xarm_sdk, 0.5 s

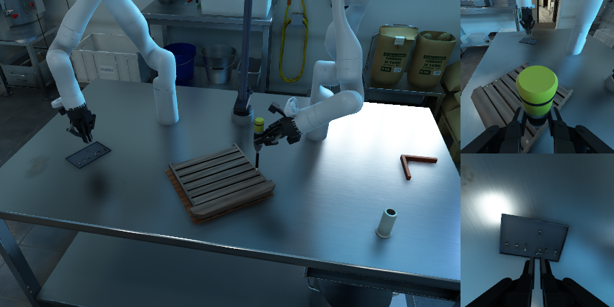R 367 -547 89, 0 8 -100, -95 30 2, 8. L 393 129 190, -11 -80 -59, -99 15 -1, 31. Camera 1415 218 914, -78 -15 -61, -19 98 0
right.set_servo_cartesian([366.7, -547.4, 88.6, 178.7, 4.3, -107.6])
right.set_gripper_position(76)
left.set_servo_cartesian([392.9, 128.8, 190.3, -179.1, -54.1, -99.1])
left.set_gripper_position(312)

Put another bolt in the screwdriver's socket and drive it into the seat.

right.set_servo_cartesian([360.4, -557.5, 58.4, 180.1, 0.0, -118.1])
right.set_gripper_position(88)
left.set_servo_cartesian([393.0, 128.9, 190.9, -179.1, -54.2, -99.1])
left.set_gripper_position(4)
